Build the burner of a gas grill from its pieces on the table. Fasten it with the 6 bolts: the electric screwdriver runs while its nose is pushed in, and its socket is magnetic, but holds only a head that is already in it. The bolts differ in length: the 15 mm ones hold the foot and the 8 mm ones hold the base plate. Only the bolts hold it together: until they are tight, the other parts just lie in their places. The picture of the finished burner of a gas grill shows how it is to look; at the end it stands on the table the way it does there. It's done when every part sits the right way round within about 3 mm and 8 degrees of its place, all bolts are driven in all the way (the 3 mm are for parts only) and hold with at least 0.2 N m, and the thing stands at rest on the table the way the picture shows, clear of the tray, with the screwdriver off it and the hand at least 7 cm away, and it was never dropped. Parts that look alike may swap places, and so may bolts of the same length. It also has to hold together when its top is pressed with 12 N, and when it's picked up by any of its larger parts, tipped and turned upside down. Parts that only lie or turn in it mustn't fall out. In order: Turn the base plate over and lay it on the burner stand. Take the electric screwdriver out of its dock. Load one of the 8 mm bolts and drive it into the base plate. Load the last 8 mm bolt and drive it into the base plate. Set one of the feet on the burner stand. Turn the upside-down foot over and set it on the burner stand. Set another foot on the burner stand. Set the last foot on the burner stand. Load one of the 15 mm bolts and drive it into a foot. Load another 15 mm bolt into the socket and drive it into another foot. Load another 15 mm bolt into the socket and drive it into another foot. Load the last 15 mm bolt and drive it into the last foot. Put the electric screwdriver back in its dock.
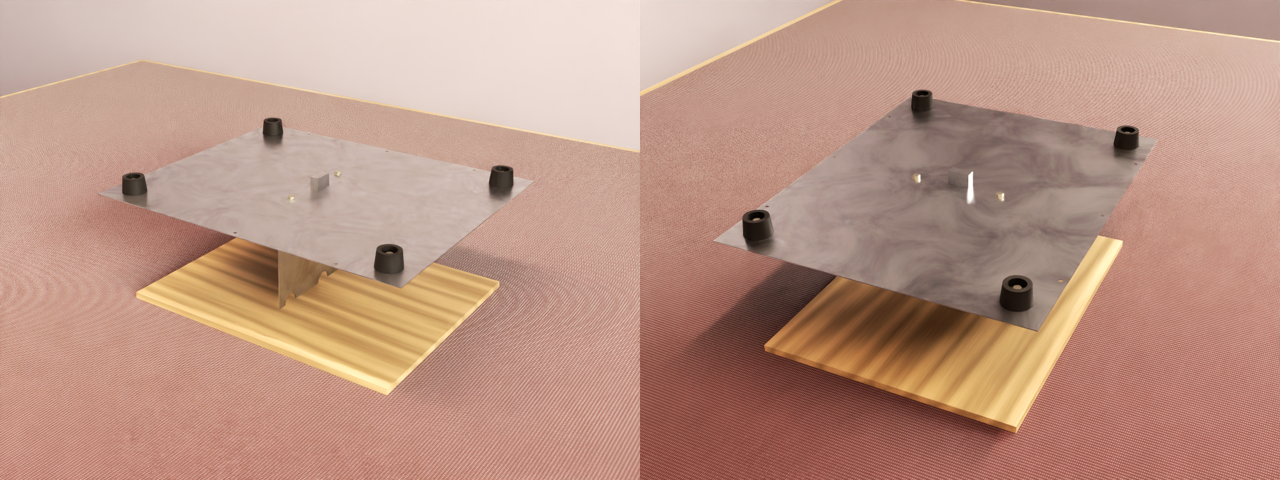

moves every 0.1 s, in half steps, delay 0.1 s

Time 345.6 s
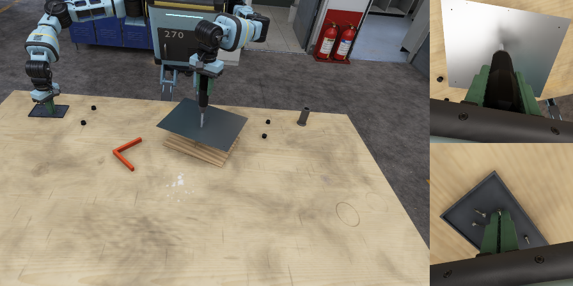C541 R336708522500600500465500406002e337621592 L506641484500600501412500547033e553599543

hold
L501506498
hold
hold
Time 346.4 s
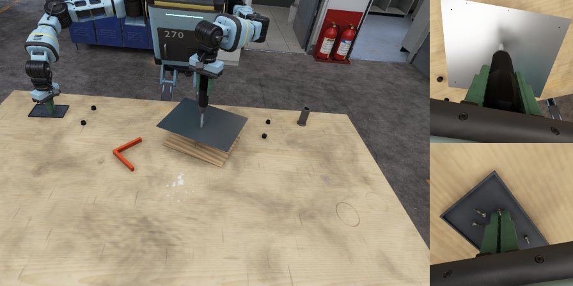C541 R336708522500600500465500406002e337621592 L506641483500600501412500547033e552599543

hold
L500506500
hold
L500506500
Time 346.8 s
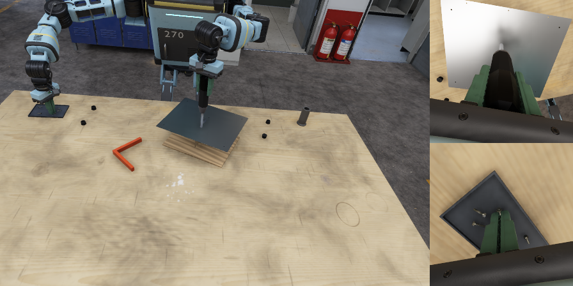C541 R336708522500600500465500406002e337621592 L506641483500600501412500547033e552599543

hold
hold
hold
hold
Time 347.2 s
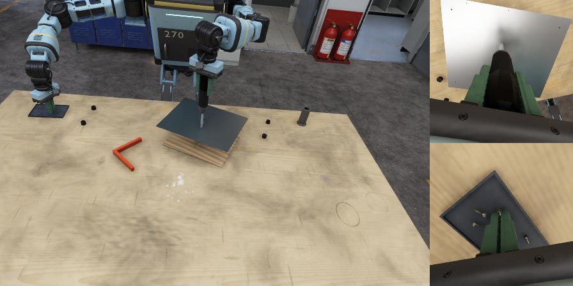C541 R336708522500600500465500406002e337621592 L506641483500600501412500547033e552599543

hold
L500504500
L500500500500498500500e499492502
L500496500500496500500
R500502500 L500494500
L500490500
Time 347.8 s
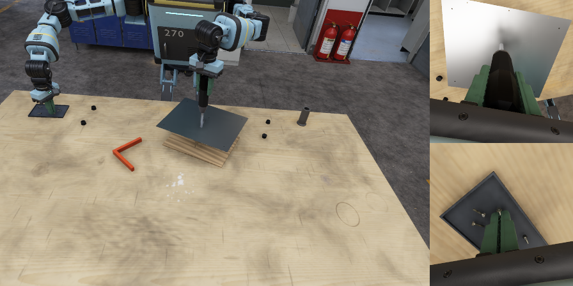C541 R336708521500600500465500406002e337620591 L506641483500600501411500546033e552597544

L500486500
L500484500
hold
hold
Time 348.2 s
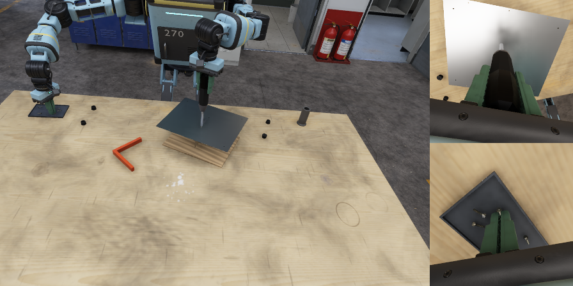C541 R336708521500600500465500406002e337620591 L506639483500600501411500546033e552597544

L500496500
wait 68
R500498500 L500496500
R500494500 L500490500
R504486500 L496484503
R513478500499500497500 L490476506501500503500
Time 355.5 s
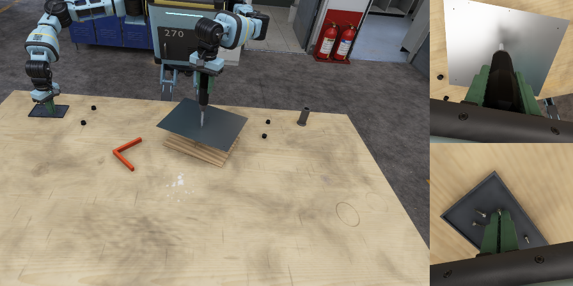C541 R336708522500600500465500406002e337620592 L506638483500600501411500546033e552596544

R527470500497500492500 L481472511502500505500
R547464500495498487500 L469472518503500508500
R564464505495498482500 L455476525504500511500
R580466505493498479500 L442482532503500512500
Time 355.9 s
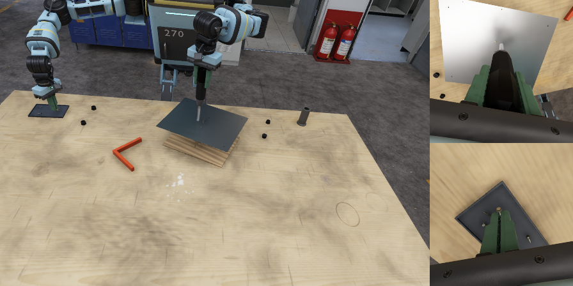C541 R342702522505600498466500406002e336618594 L502633485497600502411496545033e551595544

R589468504492498476500 L434486535505500513500
R594468504493498474500 L432488538506500514500
R596468504491498473500 L433488536506500516500e489500499
R596468504491498473500 L433490536504500515500
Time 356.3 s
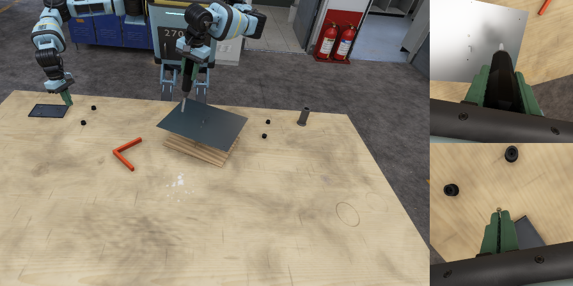C541 R363694523524597492467501405002e334616599 L487630494485599506412484545033e547595543

R596466504493498474500 L433490536504500515500
R593466505493498474500 L433490536506500516500
R593468505491498473500 L433490536506500516500
R595468506491498473500e501494498 L432492538506500516500
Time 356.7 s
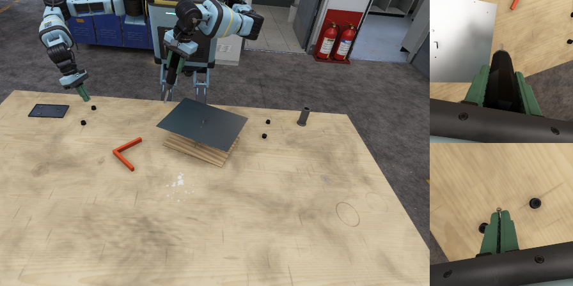C541 R381687523540591487469501405002e334616600 L474629500476597509414474544033e545597543

R596468504491498473500 L432492538504500515500
R594468504493498474500 L434492535503500517500
R591472504494498477500 L434496535506500516500
R579472503493500479500 L434494535506500516500e479508498
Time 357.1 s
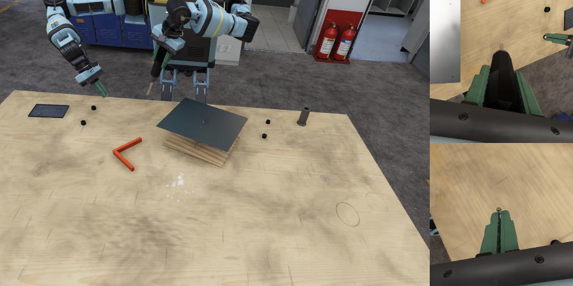C541 R401681525557580483470501405002e334616599 L459628508465593512418463543033e541599543

R561478503494500481500 L436498536504500515500
R537486502496500489500 L446506529503500512500
R522490500498498495500 L454508522502500510500
R509496500499498497500 L468514516502500505500
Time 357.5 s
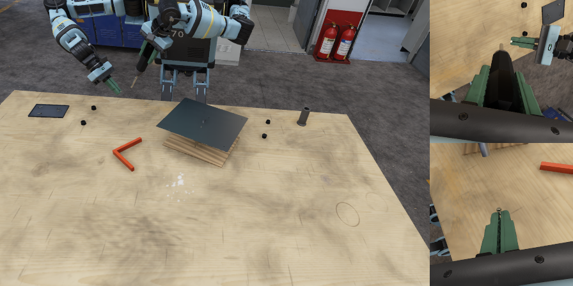C541 R415676525567572480470500404002e335618597 L444629516454588515423453542033e535603542

R503500499 L480514510
L490510506
L496506503501500503500
hold
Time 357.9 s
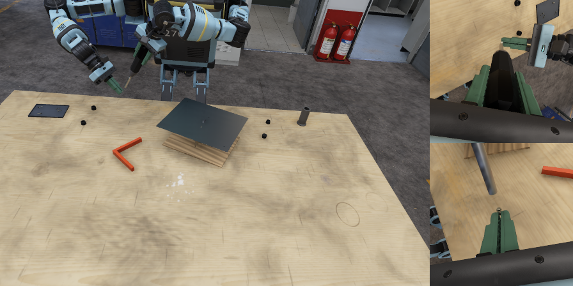C541 R416675525567571480471500404002e335618597 L440632518453587515423452542033e533604542

hold
hold
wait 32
L497500501
L495508502
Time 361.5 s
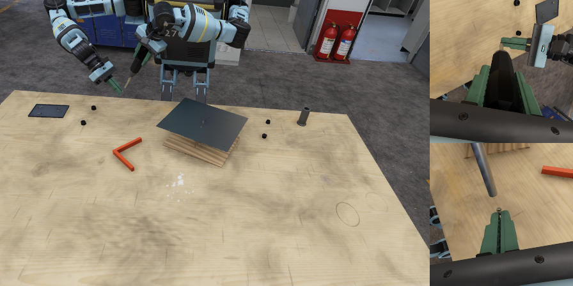C541 R416676525567571480471500404002e335618597 L440632518453587515424451542033e533605542

L493514501
L493514501
L493510501
R499498502 L495508502
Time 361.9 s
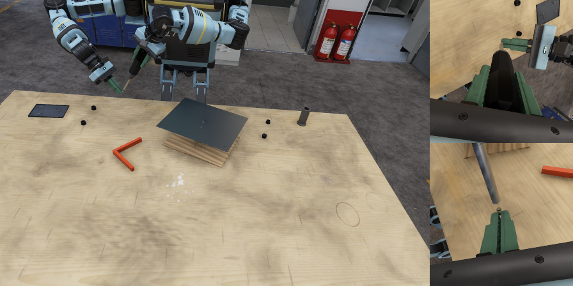C541 R416676525567571480471500404002e335618597 L439635518452587515424451542033e532607542

L496504503
L496502503
hold
L499500502
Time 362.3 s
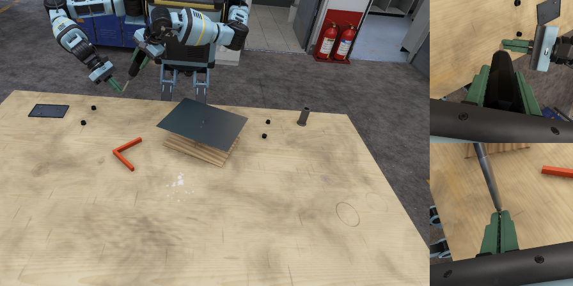C541 R416675525567571480471500404002e335618597 L438636518453587515424451542033e532607542

L499500502504494500500
L498502499511482496500
L498502499515472496500e499492502
L497500501518470495500
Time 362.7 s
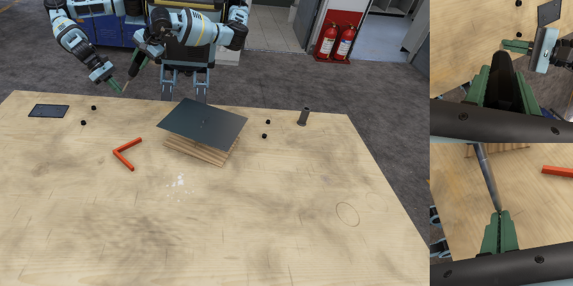C541 R416676525567571480471500404002e335618597 L438637518453587516421450535033e531607542

L500500500518470495500
R502500501 L499504502518468495500
L500498500516468494500
L500496500516470494500
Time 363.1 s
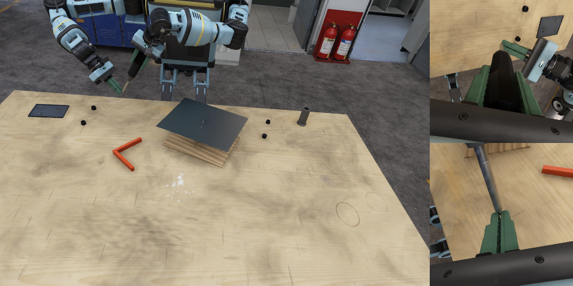C541 R416675525567571480471501404002e335617597 L437637518452586516413451505033e531606543

L500498500516468494500
L500500500518468495500
L503500499518470495500e505492498
L502498501515470496500
